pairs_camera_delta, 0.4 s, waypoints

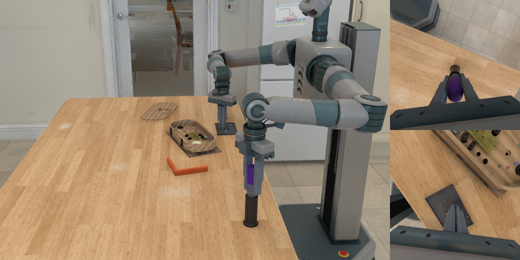R 129 -15 2209, 2 93 38, -83 -20 52, 2. L 175 176 1413, 1 93 36, 53 30 -79, 34. Base. Camera 1562, -1 -93 -36

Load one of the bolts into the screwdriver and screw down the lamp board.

R: position x=+0 y=-3 z=-1 rotation rx=+0.0 ry=-0.4 rz=-0.3 grip=+1 | L: position x=+0 y=-4 z=-2 rotation rx=-0.3 ry=+0.2 rz=+0.2 grip=-6 | base forward=+0 left=+0 turn_left=+0.0
